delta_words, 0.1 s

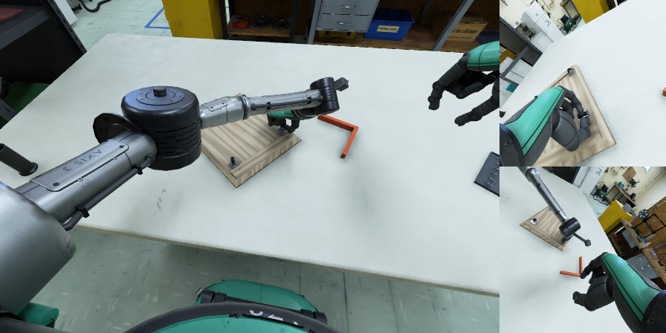R 338 255 285, 0 100 0, -57 0 82, 17, tips 15 24 125, 15 69 125, 7 44 74, -10 40 66, -21 39 60. L 91 483 473, -3 100 4, 64 5 -77, 1, tips 18 -36 106, 19 -59 107, 6 -45 63, -10 -43 56, -22 -42 51. Base. Head 10 48. Camera 516, -2 83 56, 100 2 0

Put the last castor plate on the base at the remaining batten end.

R close 1t500500500i500500501m500499500r500500500l500500500 L right 0 tipaway 0 close 1t501495497i501506497m500500500r500500500l501501500
